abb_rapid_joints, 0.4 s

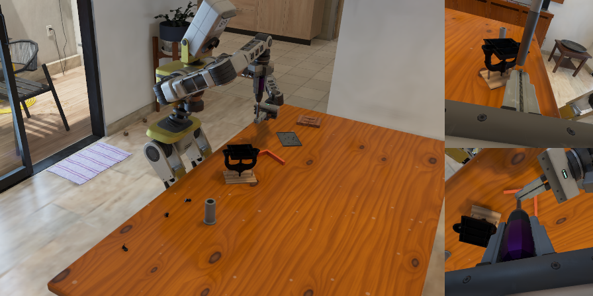R joints 117 5 -82 91 -63 99 -71, 334 55 328, 0 1 -100, 33 94 1, 32. L joints 40 66 -61 124 -36 37 -84, 330 65 177, 0 -98 -17, -100 0 0, 2. Torso joints 349. Base. Camera 1086 -1568 993, -44 77 -47, 86 51 3
T_ROB_R: MoveAbsJ [116.9,5.1,-81.7,90.5,-62.7,99.3,-71.1], vmax, fine, tool0;
T_ROB_R: g_MoveTo 32.2;
T_ROB_L: MoveAbsJ [39.9,66.5,-60.6,123.6,-35.8,37.1,-83.9], vmax, fine, tool0;
T_ROB_L: g_MoveTo 1.8;
Set_torso [348.5];
Set_base [0.0,0.0,0.0];

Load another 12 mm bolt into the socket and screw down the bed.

T_ROB_R: MoveAbsJ [116.2,5.5,-82.0,92.6,-63.1,98.3,-69.8], vmax, fine, tool0;
T_ROB_R: g_MoveTo 22.2;
T_ROB_L: g_MoveTo 0.0;
Set_base [-0.1,0.0,0.0];
